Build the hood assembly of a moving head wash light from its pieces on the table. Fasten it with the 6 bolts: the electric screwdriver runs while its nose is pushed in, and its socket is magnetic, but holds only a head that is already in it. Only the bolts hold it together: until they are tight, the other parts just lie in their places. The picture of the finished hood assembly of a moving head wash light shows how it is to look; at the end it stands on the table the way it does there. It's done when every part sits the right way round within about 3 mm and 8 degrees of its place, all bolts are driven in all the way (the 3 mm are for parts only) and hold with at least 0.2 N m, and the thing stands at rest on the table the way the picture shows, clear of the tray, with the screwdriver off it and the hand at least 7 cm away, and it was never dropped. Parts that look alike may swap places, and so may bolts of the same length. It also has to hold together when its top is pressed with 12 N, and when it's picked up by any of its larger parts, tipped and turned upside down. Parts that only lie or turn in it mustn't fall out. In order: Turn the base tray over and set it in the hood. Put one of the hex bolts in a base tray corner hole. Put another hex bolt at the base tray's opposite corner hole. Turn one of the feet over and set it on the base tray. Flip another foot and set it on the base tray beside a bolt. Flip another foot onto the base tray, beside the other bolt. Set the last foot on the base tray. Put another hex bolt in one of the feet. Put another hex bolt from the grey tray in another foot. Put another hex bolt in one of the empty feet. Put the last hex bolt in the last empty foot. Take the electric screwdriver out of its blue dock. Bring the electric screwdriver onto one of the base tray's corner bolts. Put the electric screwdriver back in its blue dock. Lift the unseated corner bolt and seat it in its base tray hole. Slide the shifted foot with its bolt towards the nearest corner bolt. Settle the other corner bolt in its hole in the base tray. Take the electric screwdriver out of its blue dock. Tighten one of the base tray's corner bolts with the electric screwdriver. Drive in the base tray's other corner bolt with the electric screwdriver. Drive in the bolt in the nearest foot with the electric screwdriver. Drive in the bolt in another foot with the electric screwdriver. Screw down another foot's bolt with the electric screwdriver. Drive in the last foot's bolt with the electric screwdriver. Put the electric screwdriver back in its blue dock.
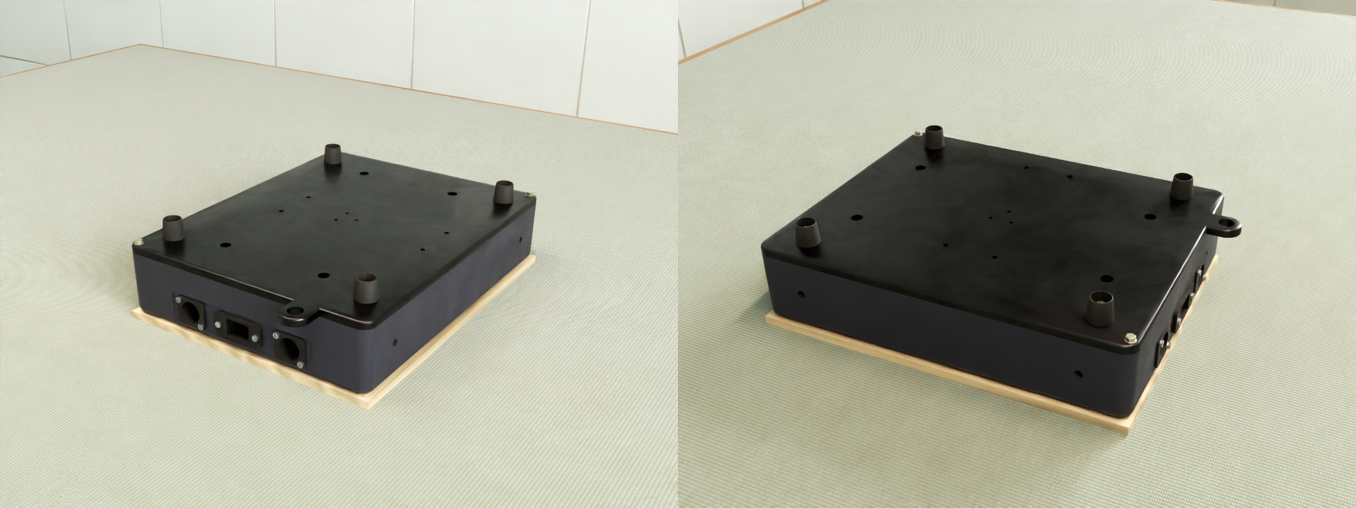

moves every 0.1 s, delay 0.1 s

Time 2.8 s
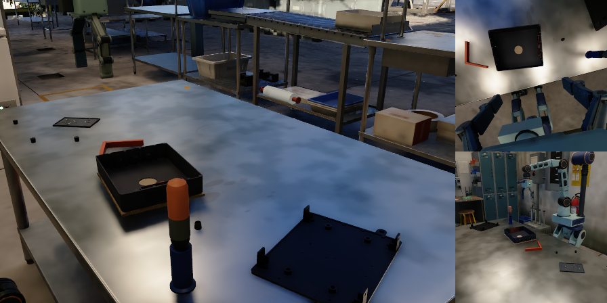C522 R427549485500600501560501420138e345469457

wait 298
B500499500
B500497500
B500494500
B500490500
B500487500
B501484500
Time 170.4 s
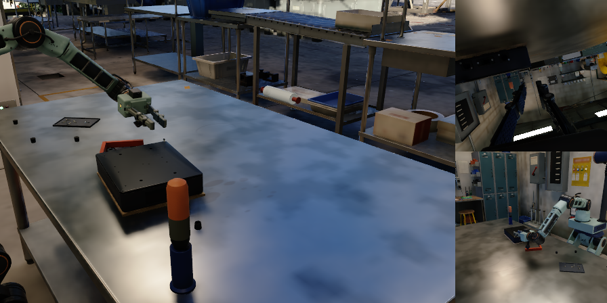C522 R446603561556515419582504557028e353539572

hold
hold
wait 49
R500500500501500500500
R496500504503500501500
R491501509506500504500
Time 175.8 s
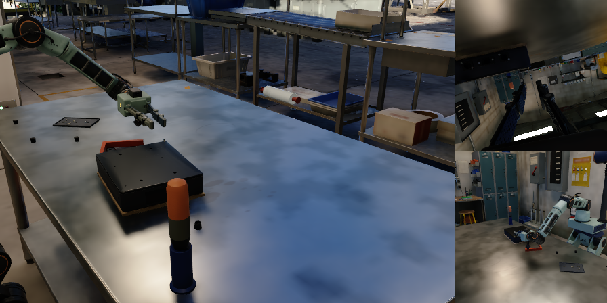C522 R446603561556516419582504557028e353539572

R483500517510501507500
R477500522515503510500
R472501527519507511500
R471502529520511511500
R471503530520515510500
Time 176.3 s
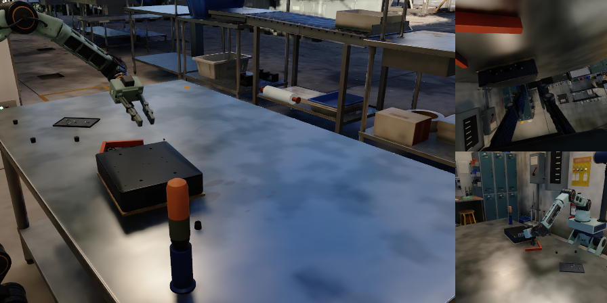C522 R434604572545545423585502552028e351528569

R472502528520519509500
R474503526519522507500
R475504525518523505500
R474505525518523504500
R474504525519524503500
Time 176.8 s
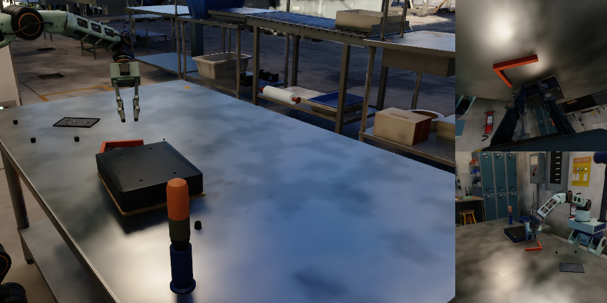C522 R420605587511575435598501518028e355531567

R474504524519524501500
R475504524519523499500
R475504525519524497500
R476504525518524495500
R476503526518523494500
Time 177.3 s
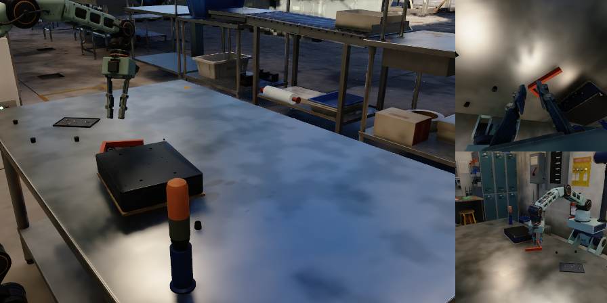C522 R406607600491593466597500475028e357521560

R476503526517523493500e489463480
R475504526515524492500
R473505528513525492500
R471506530510527493500
R472506529506527495500
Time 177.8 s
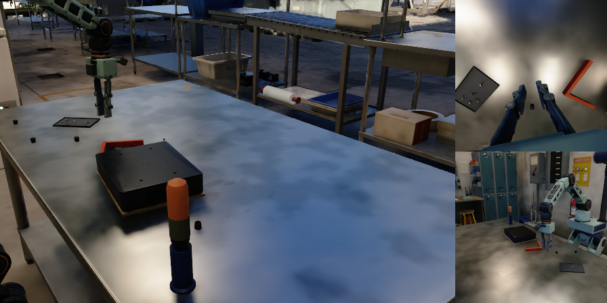C522 R391610615497600496576500435028e349503553

R470508531503528498500
R469508531501529499500
R470509531501530500500
R470509532501529500500
R472509530500527500500
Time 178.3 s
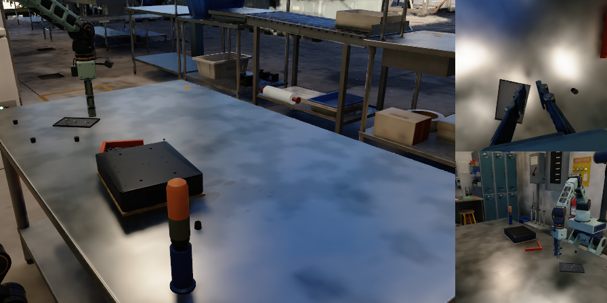C522 R374614631501600501530501405028e338503562

R474511526500524500500
R480512521500519500500
R486510515500513500500
R492508508501507500500
R497506503501503500500
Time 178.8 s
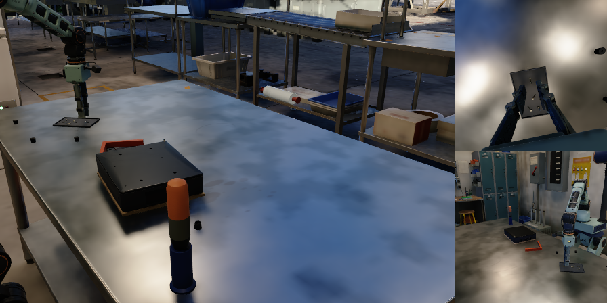C522 R364620642501600500496500400028e331510572

R500504500
hold
hold
hold
hold
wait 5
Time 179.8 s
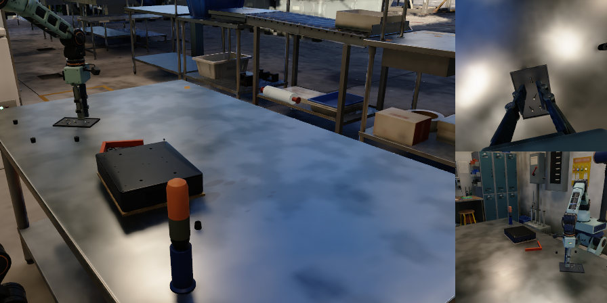C522 R363621643501600501493501400028e330511573

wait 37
R500500500500501500484
R500501499
R500503499500501500500
R500504498500502499500
R499505498
R499505499500501500500
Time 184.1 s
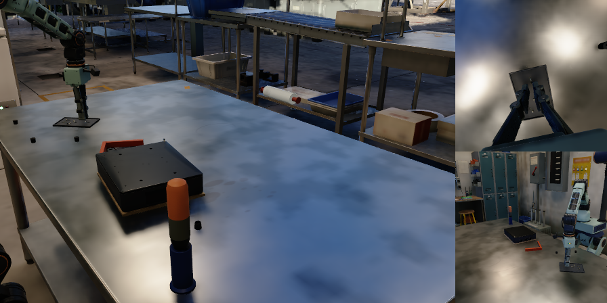C522 R363622643501600500491501400012e330511573

R500506499
R500504499
R500502499
R500502500
R501503500
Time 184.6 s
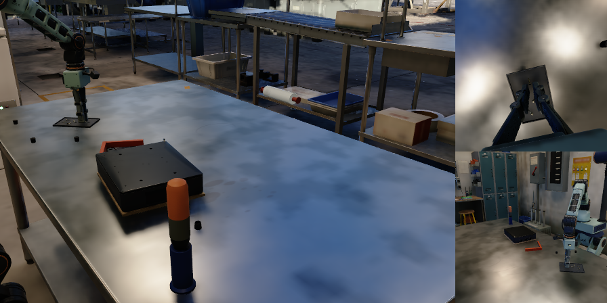C522 R362625642501600500490501400012e330512573

R501503501
R500503501
R500503500
R500500500
hold
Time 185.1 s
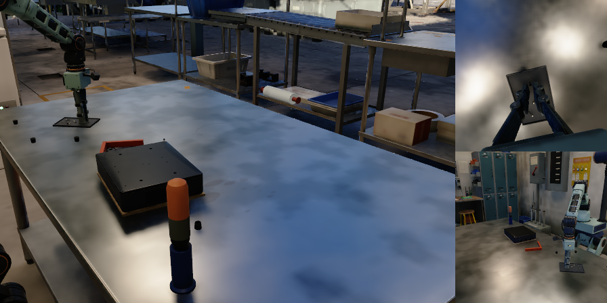C522 R363626642501600501490501400012e330513574

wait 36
R500500500500500500488
hold
hold
hold
hold
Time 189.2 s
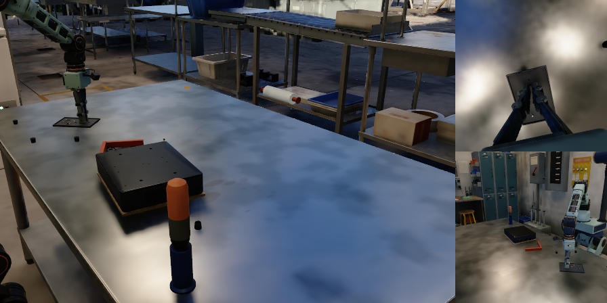C522 R363626642501600501490501400006e330512574

hold
hold
R500498500
R500496500
R502492497500500501500
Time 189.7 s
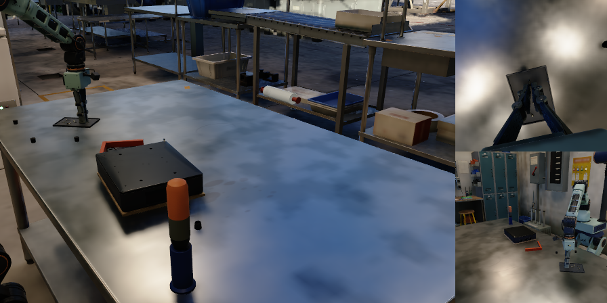C522 R363626642501600500490501400006e330512574

R504489492500500503500
R507487484501500506500
R509487475501500509500
R513488466502501512500
R516490460502501515500
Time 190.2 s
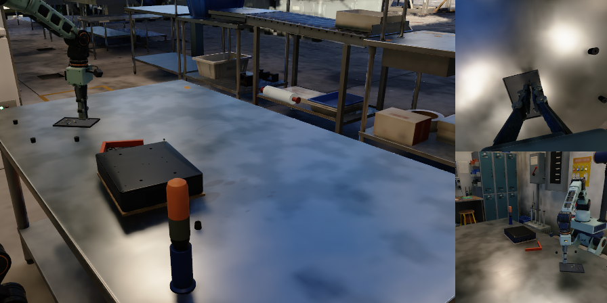C522 R366620636494600502490501400006e335507568

R518492456502503517500
R518492456503505517500
R518492455504508517500
R518492454504511517500
R518492454505513517500
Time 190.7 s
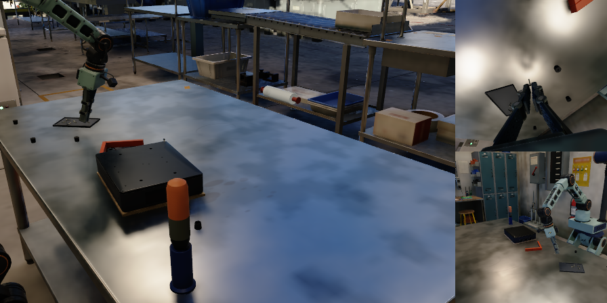C522 R375615612466593509482503402006e352503550

R517492454505515516500
R516493454506516515500
R517495454507516515500
R519495452508517515500
R519494454509517515500
